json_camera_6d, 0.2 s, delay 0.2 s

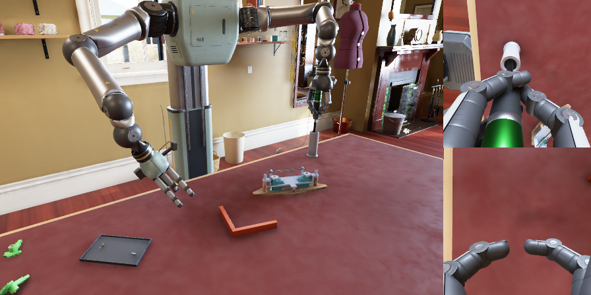R -156 128 919, 44 71 55, 54 28 -79, 15, tips 0 -18 129, 23 100 132, 0 15 130, -23 103 129. L 412 -157 1214, -1 95 30, 54 26 -80, 22, tips 0 9 145, 23 6 140, 0 -31 149, -23 2 143. Base. Camera 1256, -2 -94 -35
{"right": {"position": [-0.156, 0.128, 0.919], "rotation": [0.715, -0.648, 0.261, 0.544, 0.282, -0.790], "gripper": 0.015, "thumb": [0.000, -0.018, 0.129], "index": [0.023, 0.100, 0.132], "middle": [0.000, 0.015, 0.130], "ring": [-0.023, 0.103, 0.129]}, "left": {"position": [0.412, -0.157, 1.214], "rotation": [0.840, -0.161, 0.519, 0.543, 0.258, -0.799], "gripper": 0.022, "thumb": [0.000, 0.009, 0.145], "index": [0.023, 0.006, 0.140], "middle": [0.000, -0.031, 0.149], "ring": [-0.023, 0.002, 0.143]}, "base": [0.000, 0.000, 0.000]}

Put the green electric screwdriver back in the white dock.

{"right": {"position": [-0.156, 0.128, 0.919], "rotation": [0.715, -0.649, 0.260, 0.544, 0.283, -0.790], "gripper": 0.015, "thumb": [0.000, -0.018, 0.129], "index": [0.023, 0.104, 0.128], "middle": [0.000, 0.015, 0.130], "ring": [-0.023, 0.103, 0.129]}, "left": {"position": [0.413, -0.111, 1.229], "rotation": [0.840, -0.160, 0.519, 0.543, 0.258, -0.799], "gripper": 0.007, "thumb": [0.000, -0.015, 0.132], "index": [0.023, 0.005, 0.140], "middle": [0.000, 0.009, 0.133], "ring": [-0.023, 0.002, 0.142]}, "base": [0.000, 0.000, 0.000]}
